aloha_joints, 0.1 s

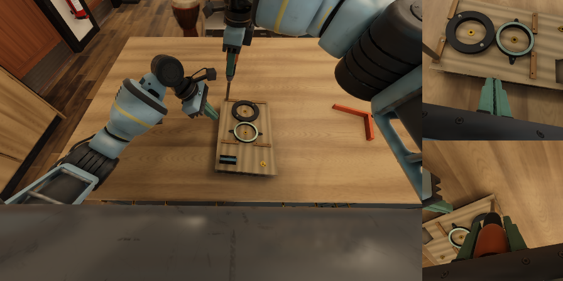R joints 129 4 -91 45 -84 94 -33, 655 -59 182, 1 1 -100, 97 -26 0, 37. L joints 80 13 -41 90 67 -91 134, 543 -5 73, -1 -58 -81, -99 12 -8, 2. Torso joints 347. Base. Camera 201 1 472, 51 1 -86, 1 -100 0
[1.393, 0.221, -0.717, 1.569, 1.169, -1.583, 2.334, 0.02, 2.244, 0.063, -1.584, 0.786, -1.469, 1.646, -0.585, 0.33, 0.347, 0.000, 0.000, 0.000]

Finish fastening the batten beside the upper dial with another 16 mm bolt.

[1.343, 0.184, -0.722, 1.577, 1.148, -1.516, 2.457, 0.00, 2.234, 0.061, -1.588, 0.783, -1.472, 1.639, -0.586, 0.00, 0.348, 0.000, 0.000, 0.000]
